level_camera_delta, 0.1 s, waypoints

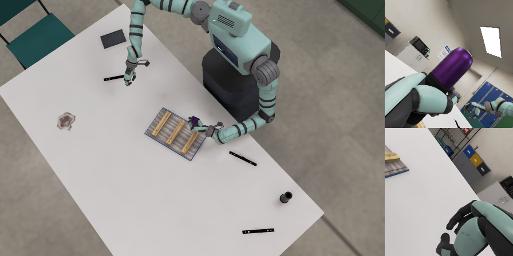R -427 1783 940, 0 100 0, -58 0 -82, 3, tips 15 28 90, 15 51 92, 6 37 62. L -89 1725 701, -49 -14 86, 86 13 50, 0, tips 31 -54 86, 16 -28 62, 5 -27 61. Base. Camera 1909, -4 94 34, 100 5 0

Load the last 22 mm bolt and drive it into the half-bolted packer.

R500500499501500501499t500501500i500500500m500500500 L500503500499501500500t498490494i501489482m500490486 B500500500
